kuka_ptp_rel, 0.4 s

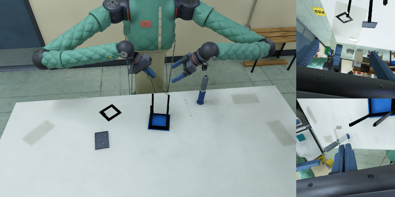R joints 72 51 -65 131 90 -64 88, 598 -39 321, 11 65 -75, -13 -74 -66, 2. L joints 71 51 -60 122 -68 68 -34, 628 66 353, -12 -73 -67, 99 -17 1, 105. Torso joints 660. Base. Camera 1534 -140 1114, -69 5 -72, 8 100 -1

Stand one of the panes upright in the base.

R: PTP_REL {A1 3.89, A2 -2.59, A3 -1.65, A4 -2.68, A5 2.32, A6 -7.66, A7 4.19}
R: GRIP(0.2)
L: PTP_REL {A1 -0.46, A2 6.53, A3 0.12, A4 -1.09, A5 1.43, A6 5.27, A7 -5.20}
SET_torso({t1 1.9})
